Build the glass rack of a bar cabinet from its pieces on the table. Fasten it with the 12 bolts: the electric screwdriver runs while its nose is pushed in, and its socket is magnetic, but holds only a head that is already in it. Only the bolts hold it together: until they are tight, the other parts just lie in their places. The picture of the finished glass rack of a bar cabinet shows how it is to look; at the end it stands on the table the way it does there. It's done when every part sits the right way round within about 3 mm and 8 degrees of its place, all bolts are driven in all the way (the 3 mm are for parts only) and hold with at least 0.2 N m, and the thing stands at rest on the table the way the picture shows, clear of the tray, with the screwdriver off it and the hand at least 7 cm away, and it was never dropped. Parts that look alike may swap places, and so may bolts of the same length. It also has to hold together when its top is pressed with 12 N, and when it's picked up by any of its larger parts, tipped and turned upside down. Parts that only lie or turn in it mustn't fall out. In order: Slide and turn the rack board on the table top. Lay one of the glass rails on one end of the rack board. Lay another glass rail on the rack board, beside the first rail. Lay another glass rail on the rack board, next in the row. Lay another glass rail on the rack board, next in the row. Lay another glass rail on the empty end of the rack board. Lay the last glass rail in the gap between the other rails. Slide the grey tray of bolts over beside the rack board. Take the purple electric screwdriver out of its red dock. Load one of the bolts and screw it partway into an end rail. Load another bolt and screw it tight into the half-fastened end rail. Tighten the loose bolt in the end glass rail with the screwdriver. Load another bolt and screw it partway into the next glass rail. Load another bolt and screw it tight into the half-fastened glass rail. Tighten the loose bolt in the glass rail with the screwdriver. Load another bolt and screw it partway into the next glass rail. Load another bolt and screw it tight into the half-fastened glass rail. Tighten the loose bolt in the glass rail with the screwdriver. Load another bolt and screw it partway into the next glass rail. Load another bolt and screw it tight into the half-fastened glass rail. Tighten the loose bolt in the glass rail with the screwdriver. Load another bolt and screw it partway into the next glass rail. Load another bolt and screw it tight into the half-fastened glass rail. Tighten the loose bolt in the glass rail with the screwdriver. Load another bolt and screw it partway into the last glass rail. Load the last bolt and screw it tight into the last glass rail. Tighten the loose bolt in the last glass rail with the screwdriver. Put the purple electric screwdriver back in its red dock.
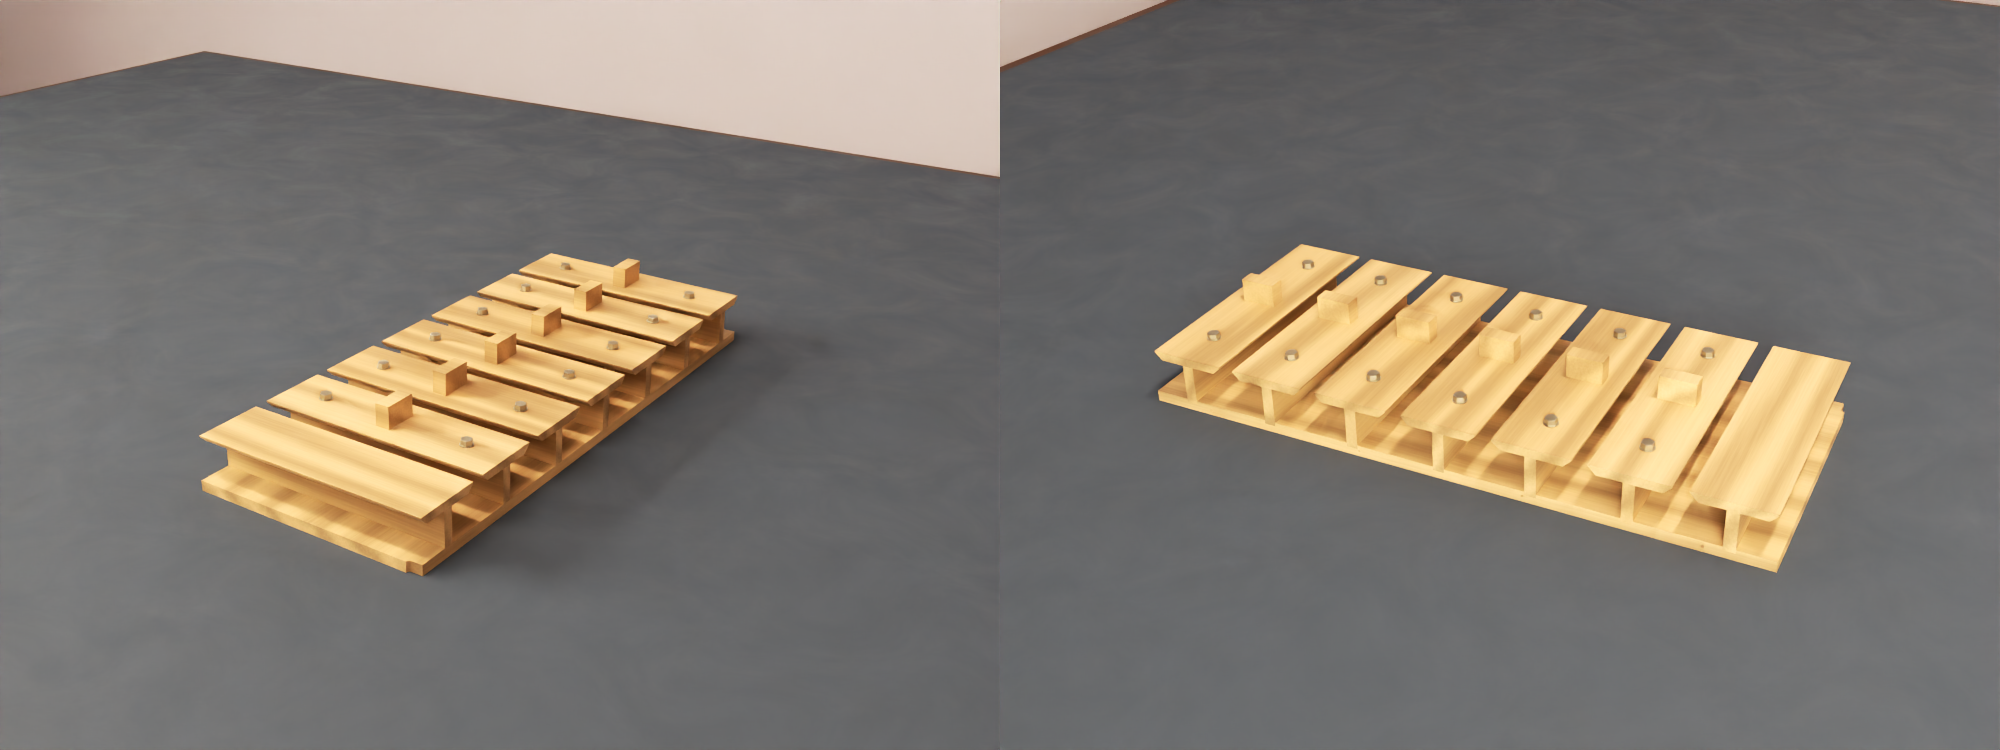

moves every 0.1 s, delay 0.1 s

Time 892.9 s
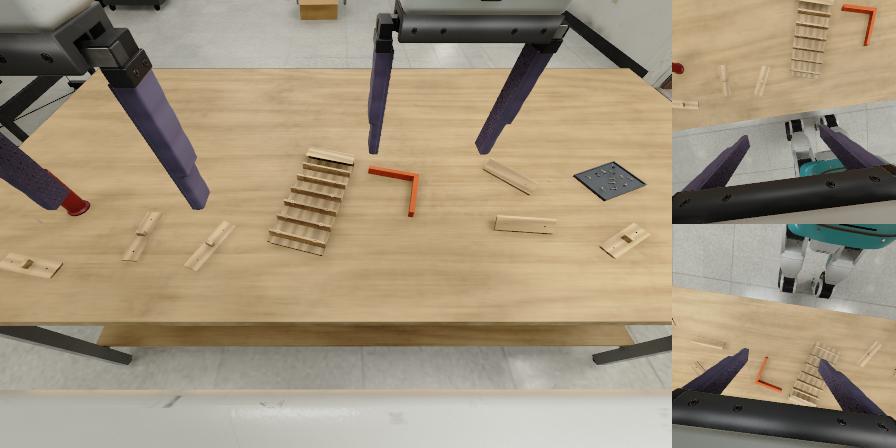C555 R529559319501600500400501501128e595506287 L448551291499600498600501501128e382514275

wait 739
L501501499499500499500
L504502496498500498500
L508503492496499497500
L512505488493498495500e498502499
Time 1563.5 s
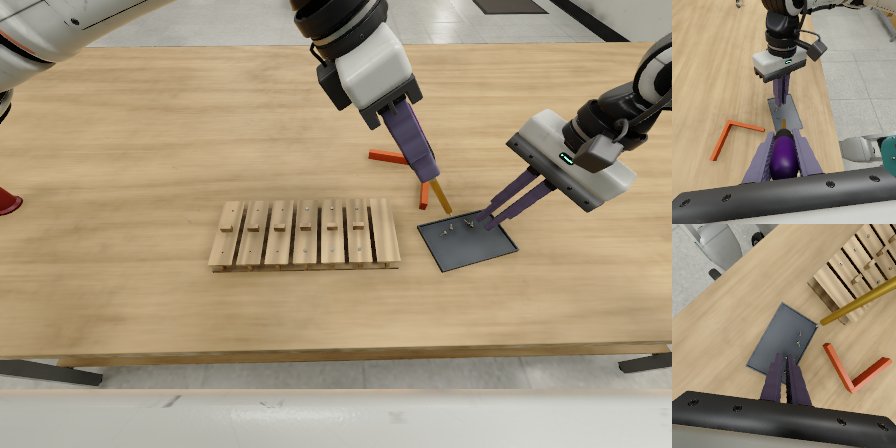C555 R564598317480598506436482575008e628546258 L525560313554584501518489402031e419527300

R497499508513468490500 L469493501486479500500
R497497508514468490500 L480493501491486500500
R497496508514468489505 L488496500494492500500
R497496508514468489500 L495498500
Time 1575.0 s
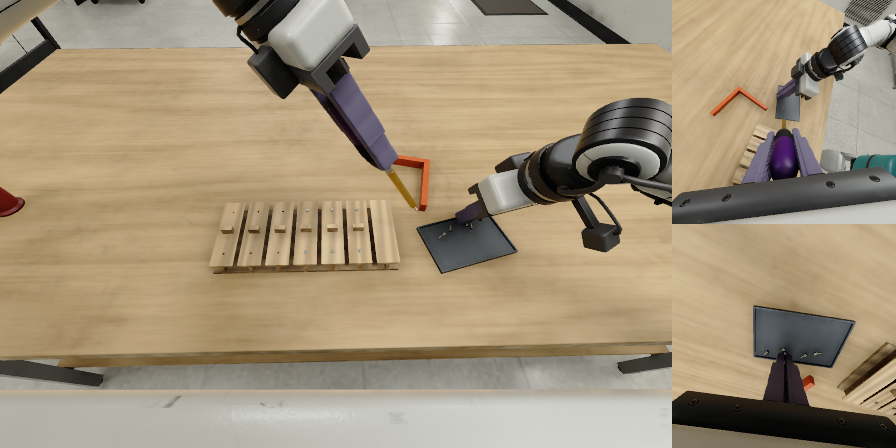C555 R559604326491592537404501474003e627549258 L513557314554584500545471416031e406526296

hold
hold
hold
hold
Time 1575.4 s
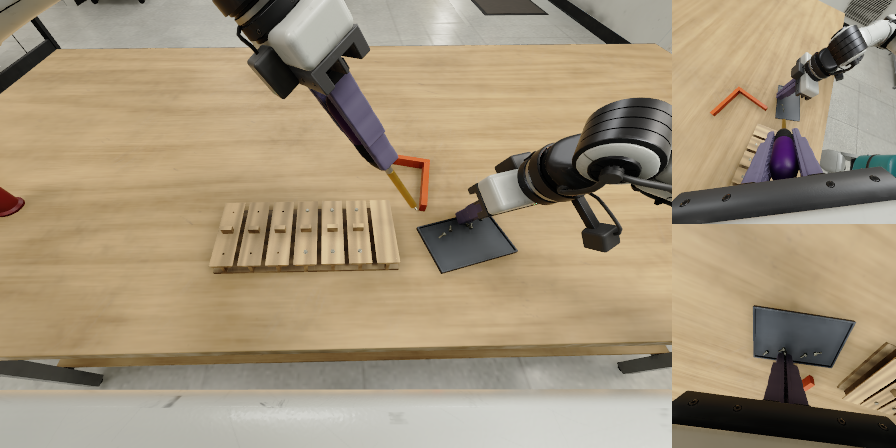C555 R559604326491592537404501474002e627549258 L512557314554584500545471416031e406526296

hold
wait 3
Re499509500
hold
hold
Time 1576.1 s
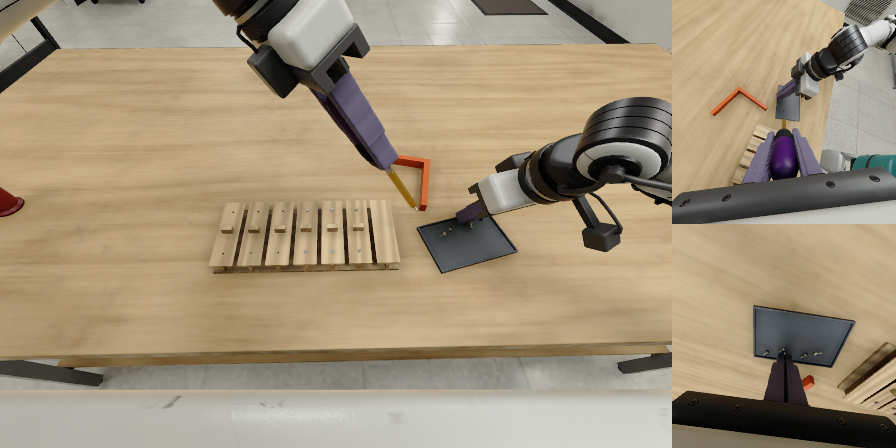C555 R559604326491592537404501474002e627550258 L512557314554584500545471416031e406525296

L500499500
hold
hold
hold
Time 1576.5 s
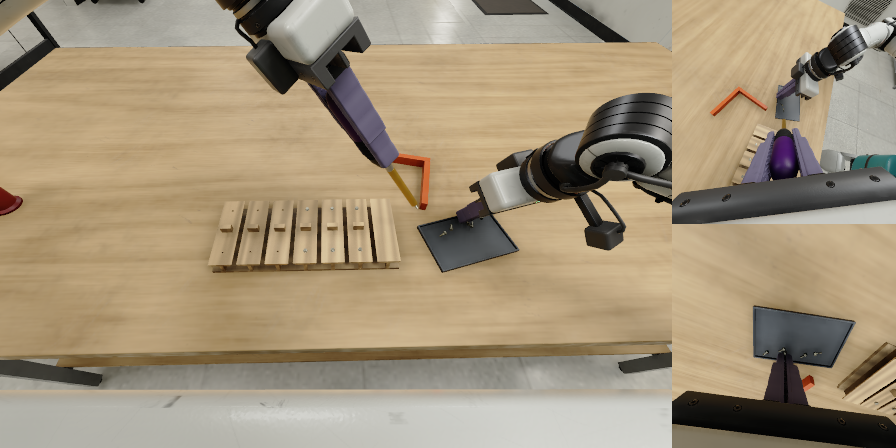C555 R559603326491592537404501474002e627550258 L513556314554584500545471416031e406525296

hold
hold
hold
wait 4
R500498500
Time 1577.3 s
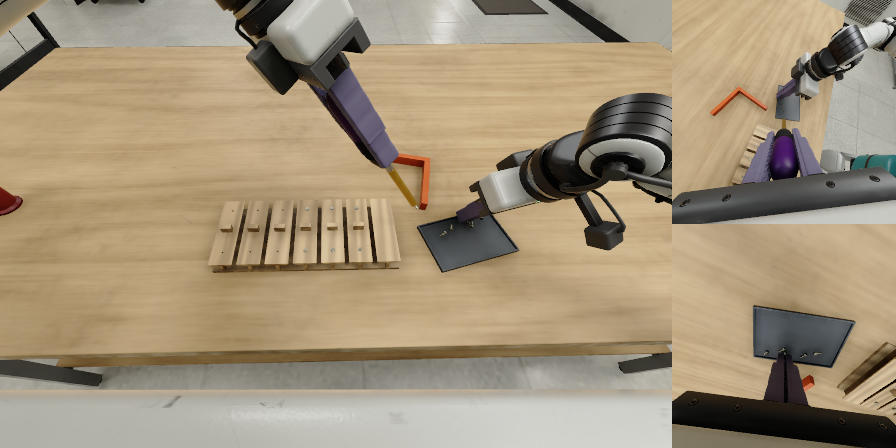C555 R559603326491592537404501474002e627550258 L513556314554584500545471416031e406525296

R500496500
R501493499498504501500
R502491498496509503500
R503492496493516505500
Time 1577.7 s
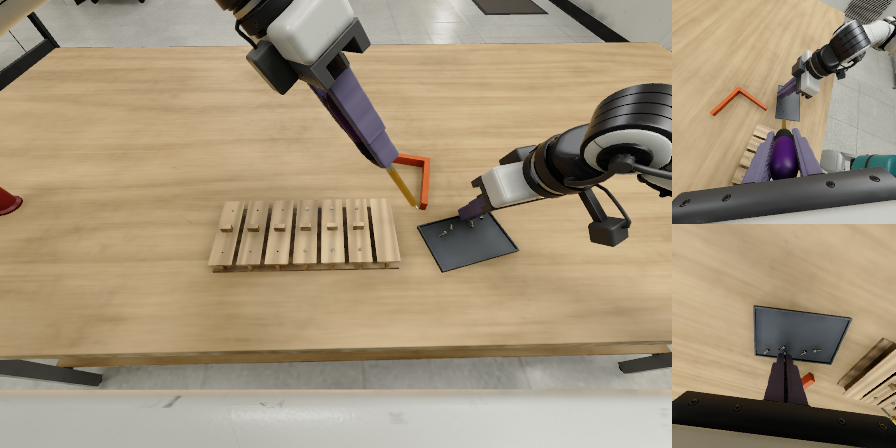C555 R559601326491593536402499478002e627549258 L512556314554584500545471416031e406525296

R504494494490522507500
R505496493489527509500
R504498492488530509500
R504500492486531510500
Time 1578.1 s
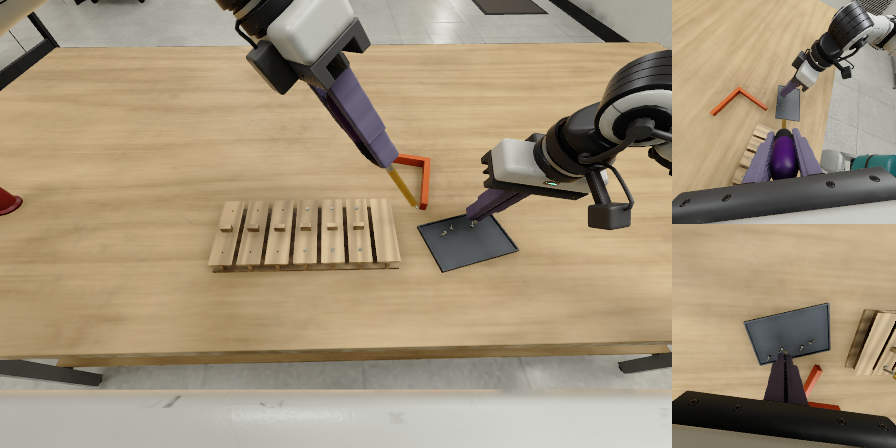C555 R562599323491596525402487514002e626549260 L513556314554584500545471416031e406525296

R504500492486531510500 L500499500
R504499492487531510500 L504499500
R503499492487531510500 L510500500
R502499493487531510500 L521502500
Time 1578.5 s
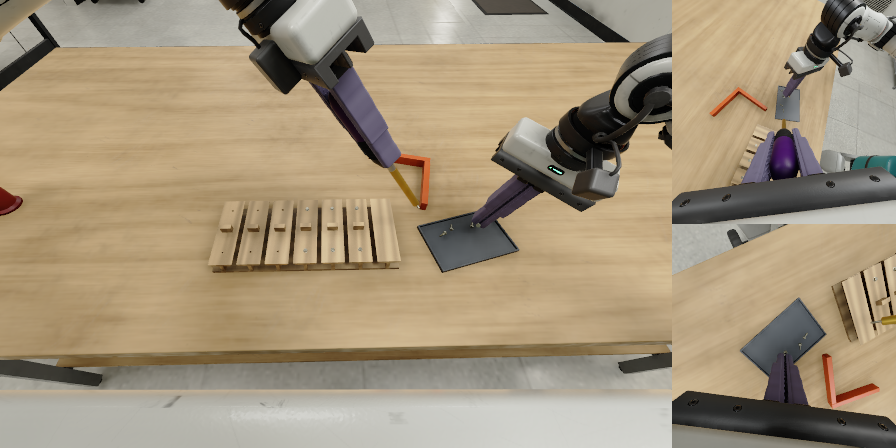C555 R563599318483598509426481565002e626549260 L515556314554584500545471416031e408525296

R502499493487531510500 L532503500
R503498493487532510500 L539505500
R503498493486532510500 L543507500
R502499494487529510500 L539508500
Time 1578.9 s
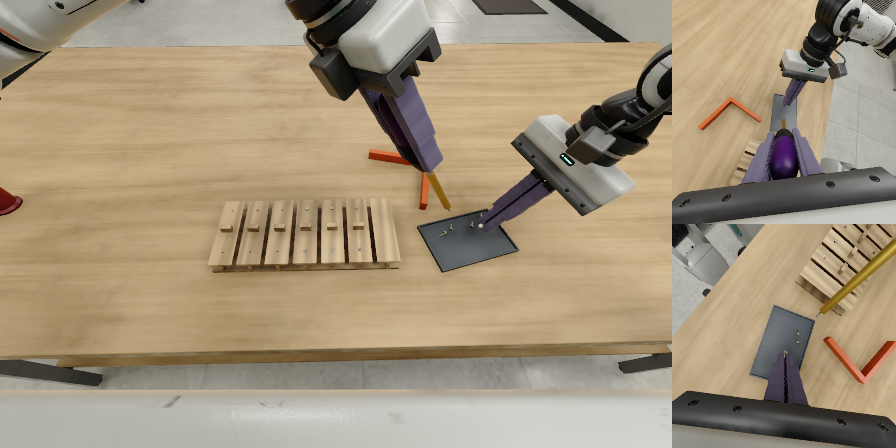C555 R564599315472596501462488592002e628549257 L528558314553585499545471416031e418524300

R502498496490525509500 L531509499e526498504
R501498497492519506500 L521508499
R500499498495512504500 L511506500
R500499499497507502500 L504504500
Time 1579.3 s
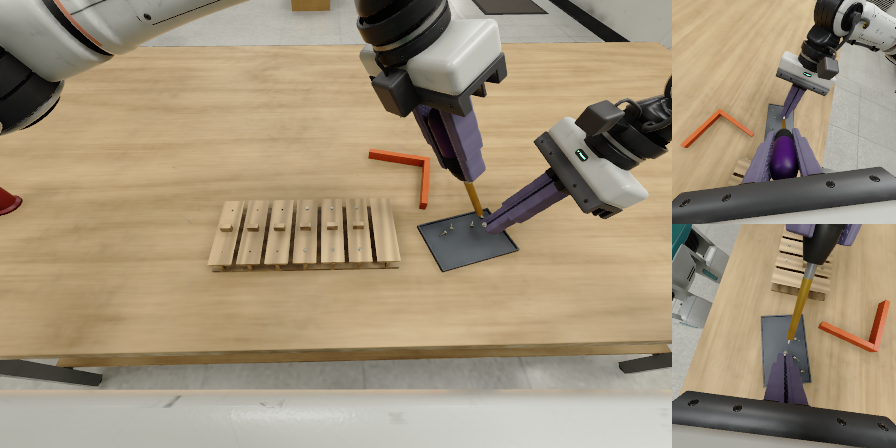C555 R564598312461592498496500600002e630548251 L540562314554584499545471416031e430524302

hold
hold
L500499500
hold
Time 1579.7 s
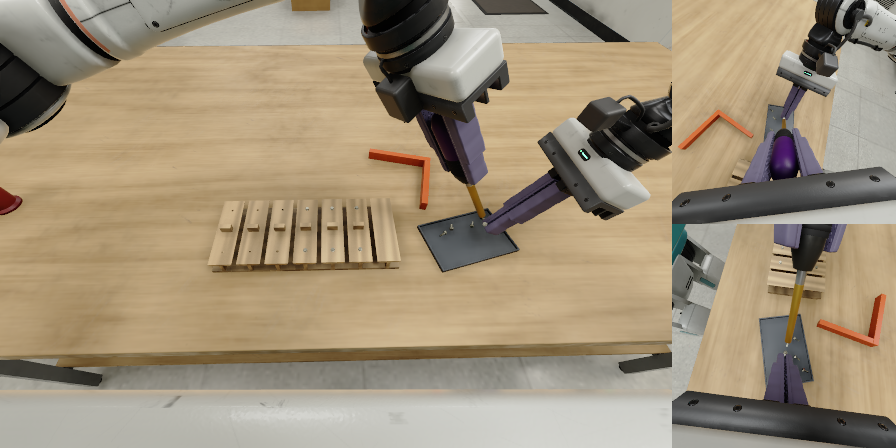C555 R564597312460592498500502600002e630547250 L541563314554584500545471416031e431524302

hold
hold
hold
hold
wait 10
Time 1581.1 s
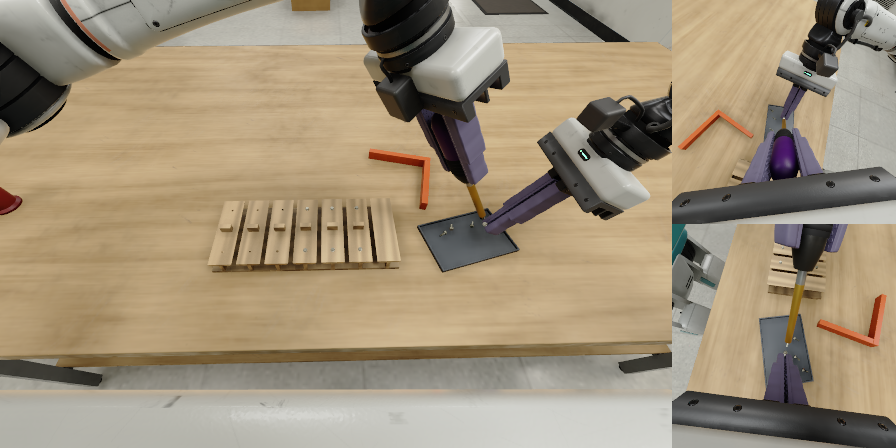C555 R564597312460592498500502600002e630547250 L541563314554584500545471416031e431524302

hold
hold
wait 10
L500500500
L501502500
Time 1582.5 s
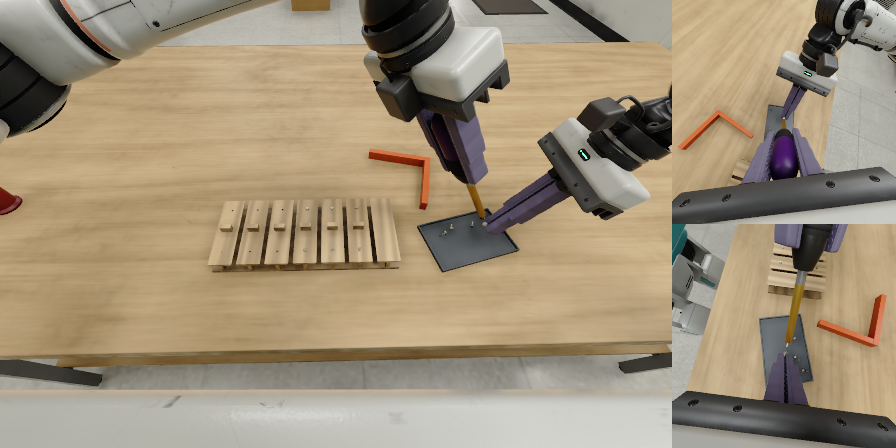C555 R564597312460592498500502600002e630547250 L541563314554584500545471416031e431524302

L503504500
L505507500
L506509499
L506509499
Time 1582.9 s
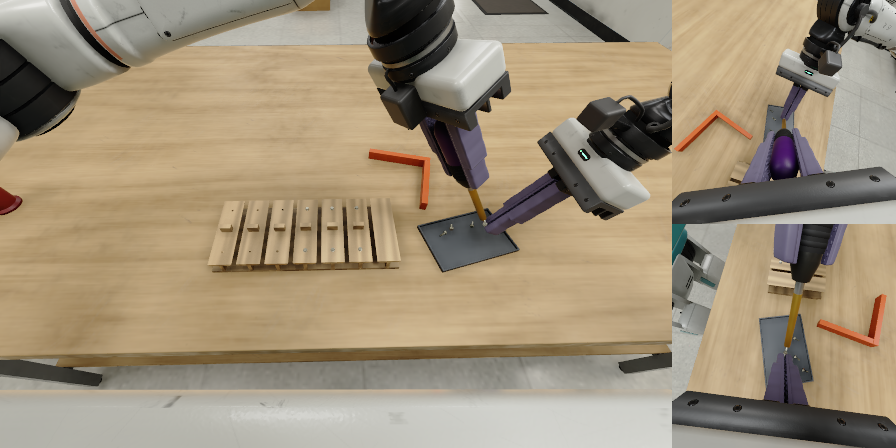C555 R564598312460592498500502600002e630547250 L543566313554584499545471416031e433526302

L505507500
L504506500
L503505500501501500500
L503504500506508500500
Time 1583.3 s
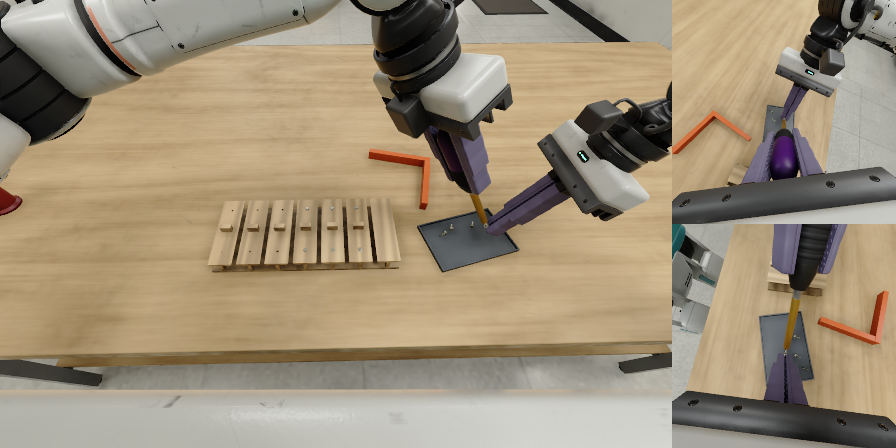C555 R565598312461592498500502600000e630547250 L544568314554584500545471415031e434527302

L502504499511517500500
L501503499513520500500
L501502499514521500500
L501501499514521500500
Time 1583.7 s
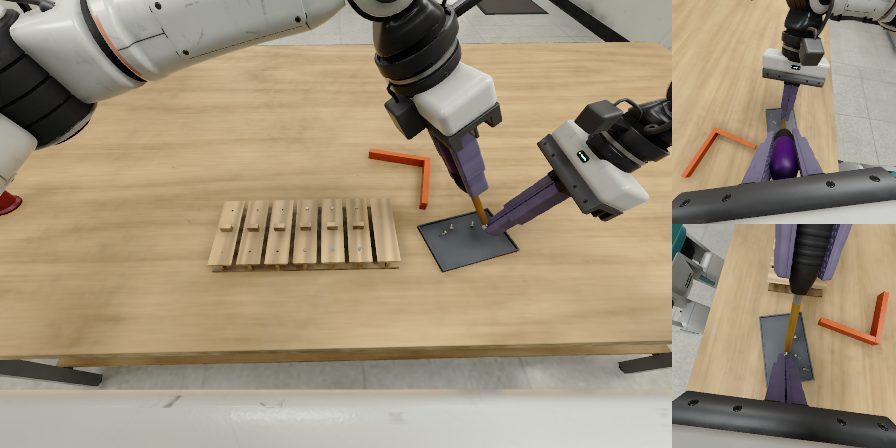C555 R565598312461592498500502600001e630547250 L545568314554584501524485404031e434528302

L501502499514521500500
L501502499514522500500
L501502499514522500500
L501502499514521500500
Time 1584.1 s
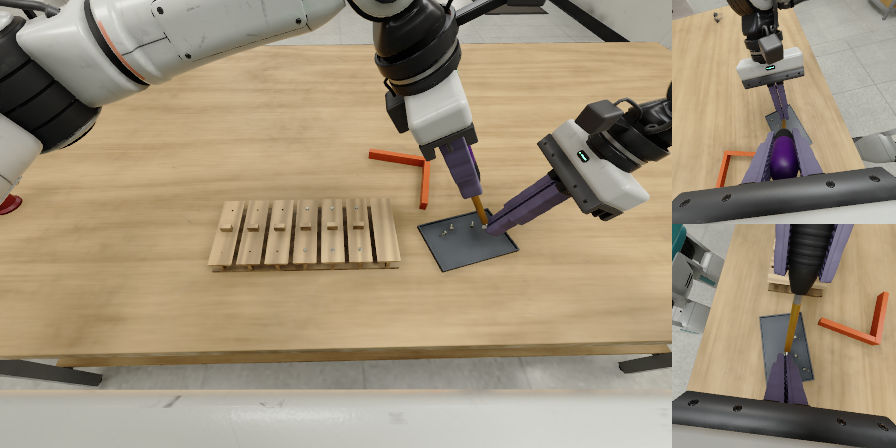C555 R565598312461592498500502600002e630547250 L545568314554584502488509401031e434529303

L501501499514521500500
L501501499513521500500
L502502499512520500500
L502502499508513500500
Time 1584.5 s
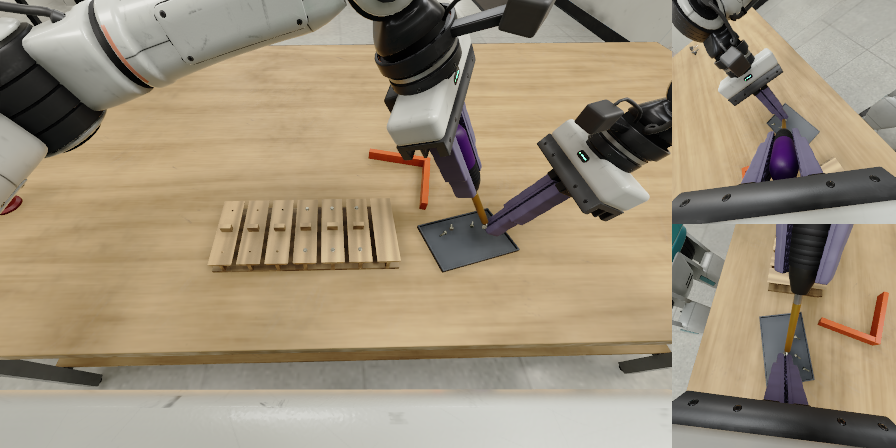C555 R565598312461592498500502600002e630547250 L545568314555584502463526411031e434530303

L502502499502503500500
L502502499495492500500
L501502499489484500500
L501502499486480500500
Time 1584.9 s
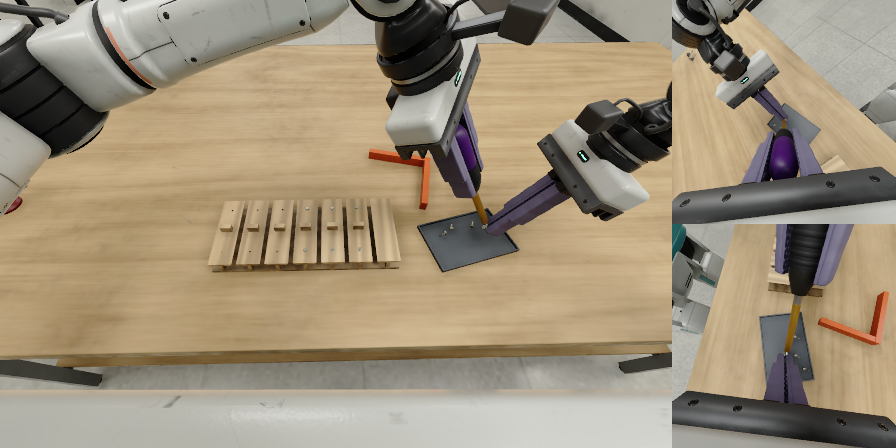C555 R565598312461592498500502600002e630547251 L545568314554584502464526410031e435530303

L501502499486479500500
L501502499486480500500
L501502499486480500500
L501502499486479500500
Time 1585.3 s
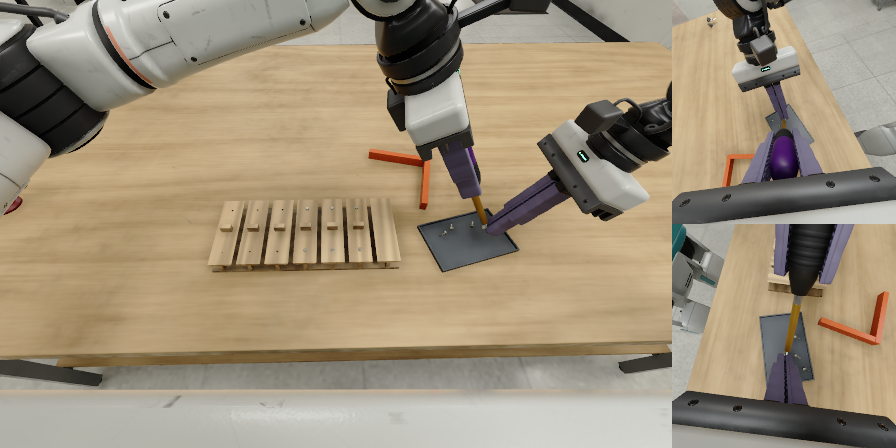C555 R565598312461592498500502600001e630547251 L545568314554584501494506400031e435530303

L501502498486479500500
L501502498486479499500
L501502499485479499500
L501502499485480500500
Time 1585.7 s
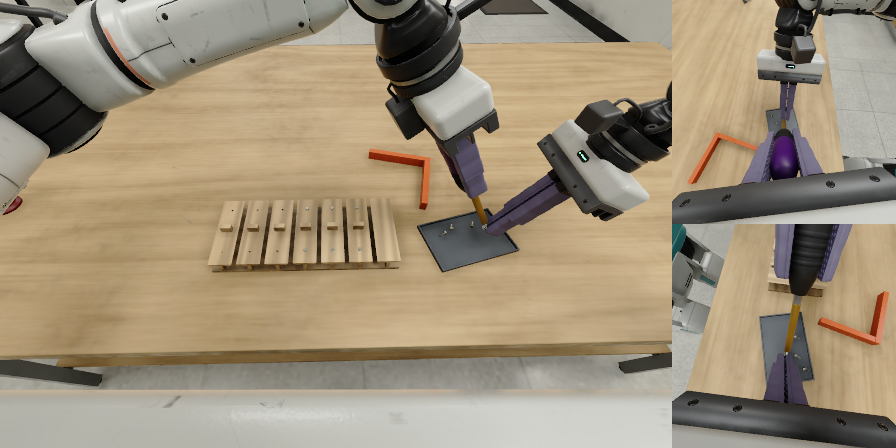C555 R565598312461592498500502600002e630547251 L545569314554584501525485404031e435530303

L502502499486481500500
L501502498491488500500
hold
hold
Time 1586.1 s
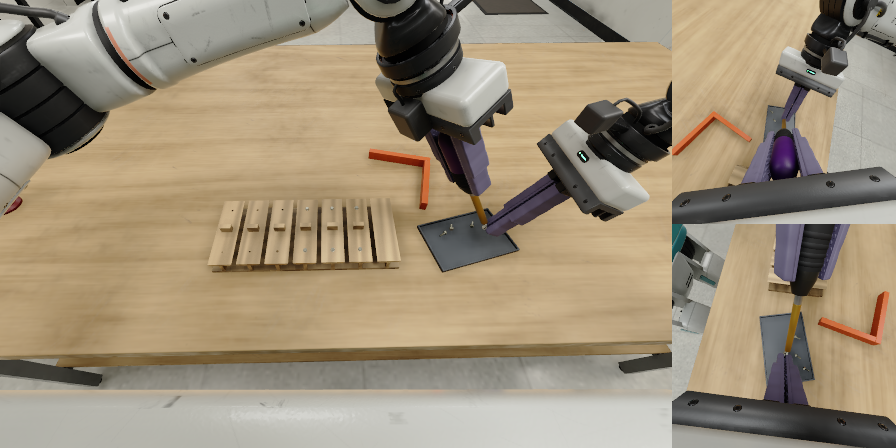C555 R565598312461592498500502600002e630547251 L545569314554584500546471416031e435531303

hold
Le524560496
Re501497499
Le510525496
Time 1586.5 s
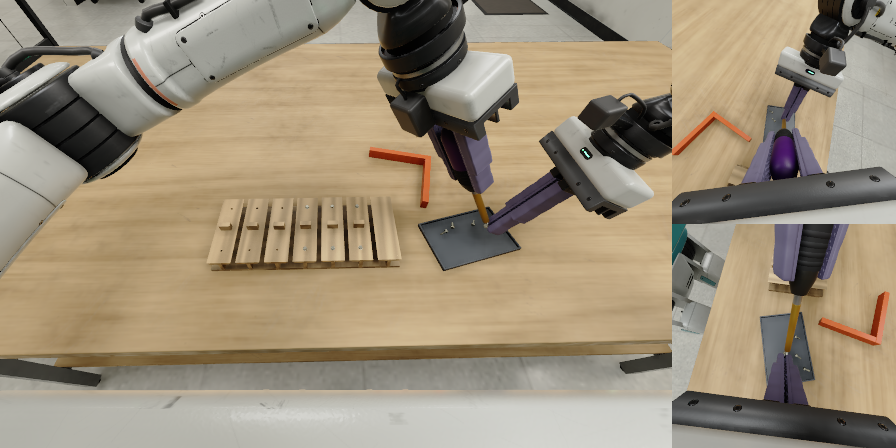C555 R565597312461592498500503600002e630546251 L545567313553585500546472416031e438537303

hold
hold
L502502499
hold
